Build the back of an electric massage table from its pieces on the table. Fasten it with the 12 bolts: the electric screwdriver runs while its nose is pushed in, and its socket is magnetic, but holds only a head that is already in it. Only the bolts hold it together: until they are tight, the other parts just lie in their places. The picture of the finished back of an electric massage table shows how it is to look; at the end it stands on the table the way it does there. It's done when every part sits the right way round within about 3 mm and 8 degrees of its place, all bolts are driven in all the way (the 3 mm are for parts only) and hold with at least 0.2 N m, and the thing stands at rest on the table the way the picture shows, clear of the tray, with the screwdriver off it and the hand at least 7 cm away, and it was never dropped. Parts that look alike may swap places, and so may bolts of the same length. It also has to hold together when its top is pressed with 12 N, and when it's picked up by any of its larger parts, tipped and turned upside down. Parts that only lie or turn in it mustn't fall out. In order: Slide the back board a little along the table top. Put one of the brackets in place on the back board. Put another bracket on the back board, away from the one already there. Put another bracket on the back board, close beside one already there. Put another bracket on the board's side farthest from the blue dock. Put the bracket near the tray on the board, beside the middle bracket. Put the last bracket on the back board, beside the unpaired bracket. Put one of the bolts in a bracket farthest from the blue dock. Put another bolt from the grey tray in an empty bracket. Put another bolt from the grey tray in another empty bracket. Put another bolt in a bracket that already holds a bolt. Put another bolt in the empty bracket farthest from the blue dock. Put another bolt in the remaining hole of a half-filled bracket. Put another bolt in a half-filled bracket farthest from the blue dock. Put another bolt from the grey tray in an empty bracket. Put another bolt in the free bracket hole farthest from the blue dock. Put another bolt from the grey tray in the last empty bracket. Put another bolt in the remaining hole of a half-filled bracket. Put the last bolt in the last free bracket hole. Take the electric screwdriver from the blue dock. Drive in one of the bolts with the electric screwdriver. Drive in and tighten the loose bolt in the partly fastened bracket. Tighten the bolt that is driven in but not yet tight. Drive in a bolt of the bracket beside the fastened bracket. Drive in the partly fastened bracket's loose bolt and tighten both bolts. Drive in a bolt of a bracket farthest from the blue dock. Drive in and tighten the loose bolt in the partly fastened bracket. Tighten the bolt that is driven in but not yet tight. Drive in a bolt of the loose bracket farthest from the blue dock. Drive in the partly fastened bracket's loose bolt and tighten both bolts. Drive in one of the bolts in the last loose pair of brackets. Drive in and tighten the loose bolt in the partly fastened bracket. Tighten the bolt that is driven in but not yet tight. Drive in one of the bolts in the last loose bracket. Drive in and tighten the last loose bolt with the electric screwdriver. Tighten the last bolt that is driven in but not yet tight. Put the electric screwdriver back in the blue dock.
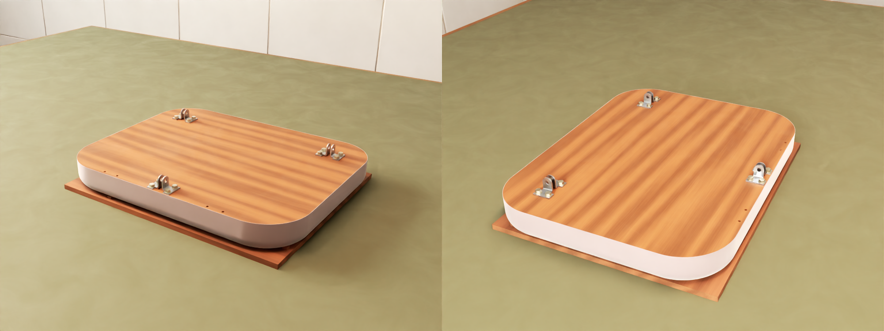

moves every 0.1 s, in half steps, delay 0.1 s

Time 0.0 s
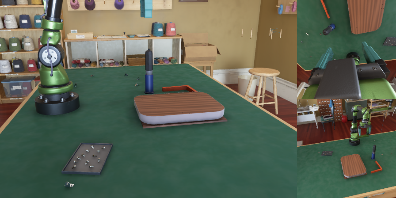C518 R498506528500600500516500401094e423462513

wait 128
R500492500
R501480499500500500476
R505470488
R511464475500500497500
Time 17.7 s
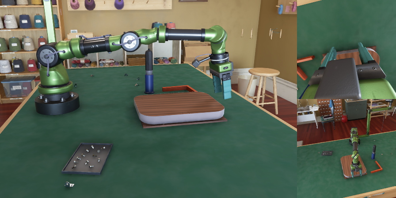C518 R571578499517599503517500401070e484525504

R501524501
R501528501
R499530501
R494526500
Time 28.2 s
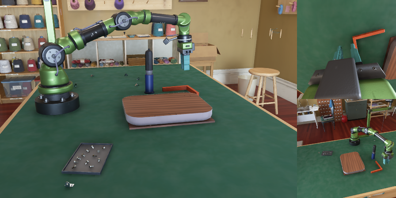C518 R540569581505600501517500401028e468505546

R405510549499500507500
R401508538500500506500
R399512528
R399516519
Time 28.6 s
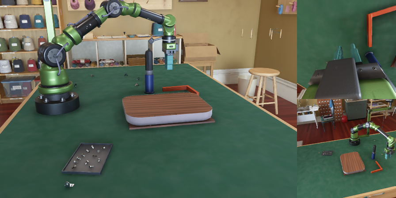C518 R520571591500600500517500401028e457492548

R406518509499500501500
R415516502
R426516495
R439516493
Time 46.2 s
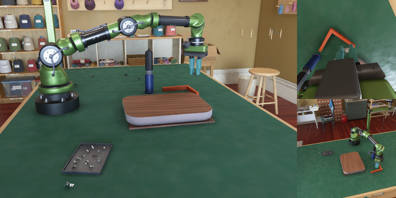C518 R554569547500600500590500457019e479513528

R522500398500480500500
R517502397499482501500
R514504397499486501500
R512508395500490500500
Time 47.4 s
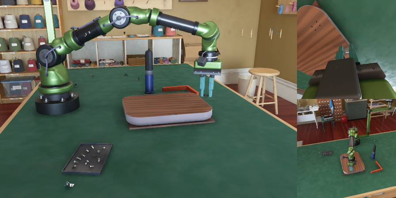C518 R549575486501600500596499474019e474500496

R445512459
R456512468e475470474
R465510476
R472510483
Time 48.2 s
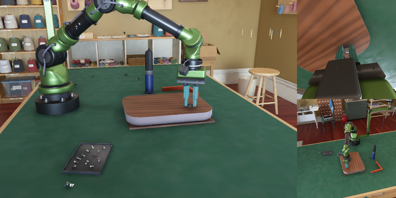C518 R536580477500600500596500473019e466491490

R500510500
hold
hold
R500500500
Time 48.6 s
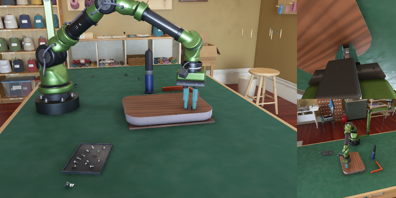C518 R536582477500600500596500473019e467492490

hold
hold
hold
R500500500500500500515
R500500500500500500511
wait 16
R500494500
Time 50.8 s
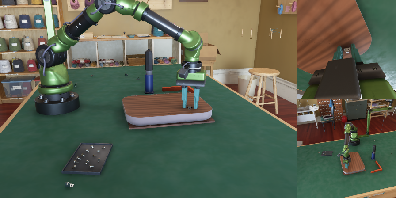C518 R536582477500600500596500473030e467492490

R499486499500500500503
R499478499
R500474500
R501478501501500501495
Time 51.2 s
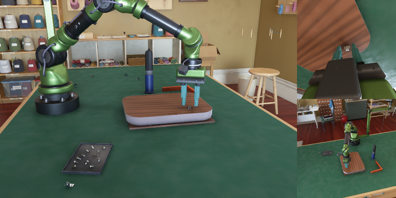C518 R536577477500600500596500473033e465490491

hold
R500498500
hold
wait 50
R500496500
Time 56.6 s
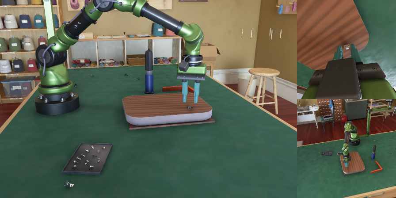C518 R536576477500600501596500473028e465490491

R500490500
R500482500504500498503
R500478500514500496500
R499480499528500493500
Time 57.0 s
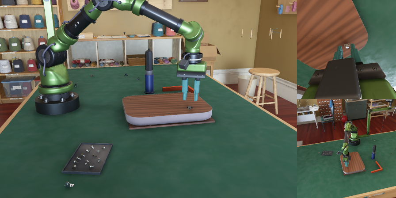C518 R536573477501600505596500473028e464489489

R500486500543498488500
R501492499556498486496
R503494497563500484500
R501496496564500482500
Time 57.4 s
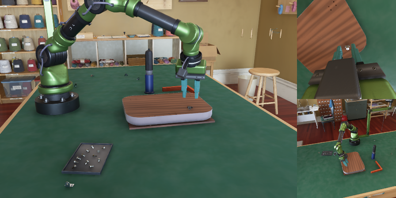C518 R536570477510590542597501474031e460493475

R501496496563500484506
R498498496559500486500
R497502497553498486500
R498506496546500488500e501562460
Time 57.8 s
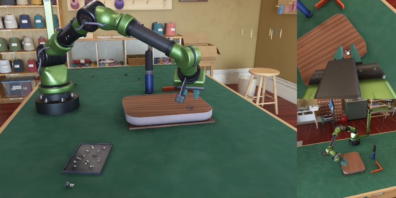C518 R536570476519563575597501475027e458506460

R498508496539500489500
R497510497532500491500
R497512497527500494500
R500510500518500495500
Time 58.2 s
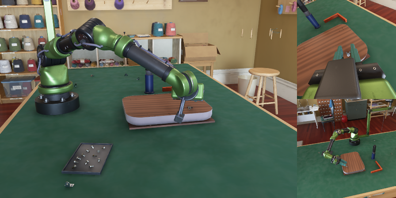C518 R536572475522541589597500475027e458518454

R500506500
R499502501503500500500
hold
hold
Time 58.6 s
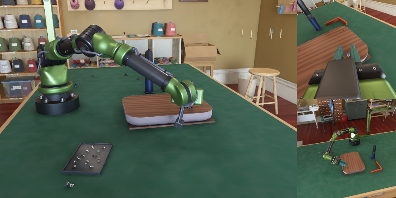C518 R535573475523537590597500475027e458520454

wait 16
R500502500
R500506500
R500510500
R499512499
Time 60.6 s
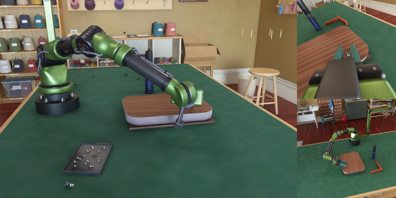C518 R535574475523537590597500475027e458521454

R499512499
R500510500
R500510500
R500510500
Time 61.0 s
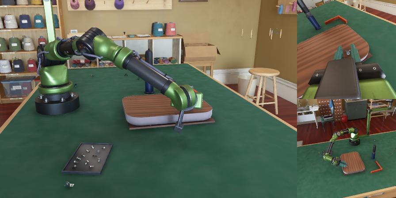C518 R535576475523537590597500475027e458522453

R501510499
R501508499
R500508500
hold
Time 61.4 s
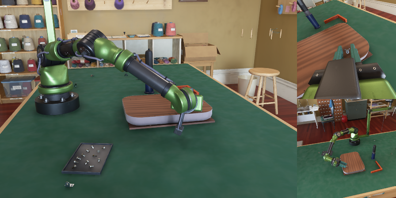C518 R535578475523537590597500475027e459523453

R500504500
hold
R501502501
R501502501
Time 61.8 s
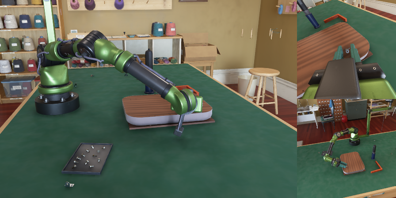C518 R536579475523537590597500475027e459524453

R500502500
hold
hold
R500502500
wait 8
R499504501
R499506501
R500506500
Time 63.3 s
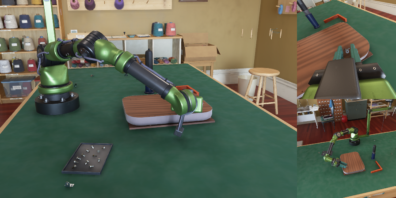C518 R536579475523536590597500475027e459524453

hold
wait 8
R499504499499500501494
hold
hold
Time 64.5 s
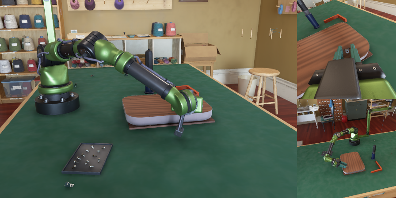C518 R536579475523536590597500475021e459524453

R499504501499500501494
hold
R500504500497500500495
hold
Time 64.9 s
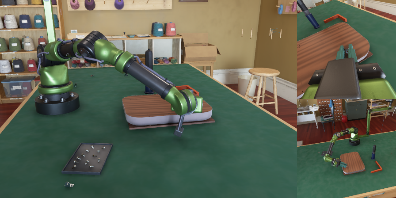C518 R536579475523537590597500475010e459524453

R499504499499498501497
hold
R499504499499500501497
hold
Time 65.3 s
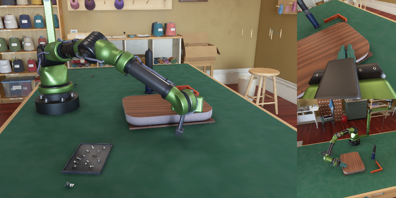C518 R536579475522537590597500476010e459524453

R499504499499500501497
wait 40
R499502499
R499494499
R497482500
R497468503493504502500e496446513
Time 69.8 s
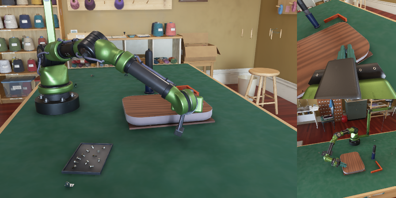C518 R535578475522537590597501476009e459523453

R495464509483508504500
R490466520467516510500e481374548
R479472529451524518500
R472478537443528521500
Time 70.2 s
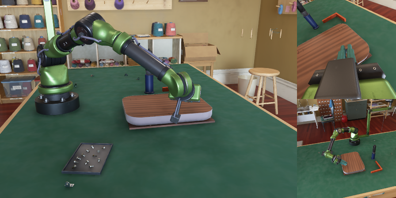C518 R534572477526549583595501469009e457507459

R468484541442530526500
R464490546442530531500
R463494544444530535500
R464500543447530538500
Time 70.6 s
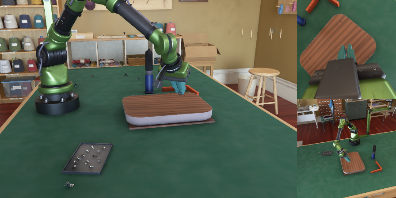C518 R526568487526586543584501446009e449476488

R467504543448530540500
R471508544451530542500
R472510543454530545500
R474516535457530545500
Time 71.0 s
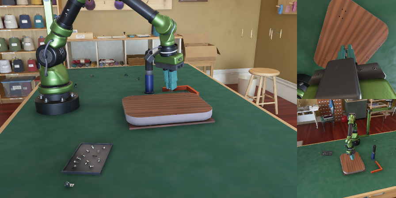C518 R520569496503600505570501429009e452474508

R476520530463528542500
R481526524471522538500
R487528518478518534500
R492528509486514522500
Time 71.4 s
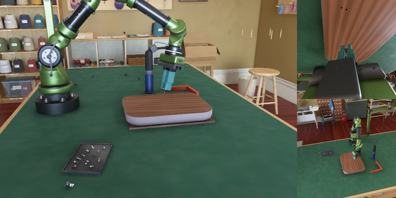C518 R515573502473594482556500417009e463485518

R496524504492508512500
R499518501497502506500
R499516501
R500512500500500500500
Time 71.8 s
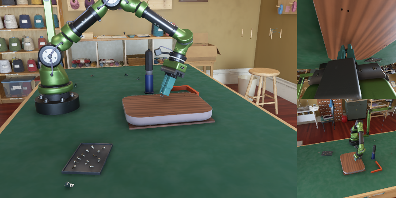C518 R514578503464591478551500414009e467489519

R500510500
hold
hold
R500500500
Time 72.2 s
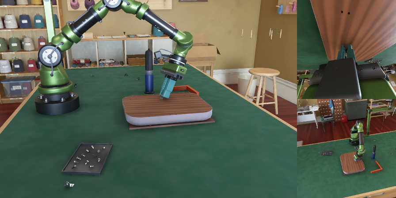C518 R514580503464591478551500414009e467489519

hold
hold
hold
R500500500500500500521
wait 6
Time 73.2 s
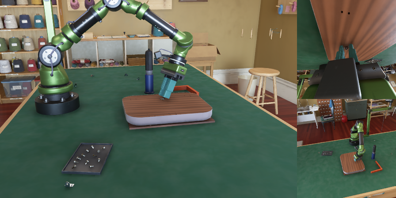C518 R514580503464591478551500414031e467489519

hold
hold
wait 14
R500496500
R500488500
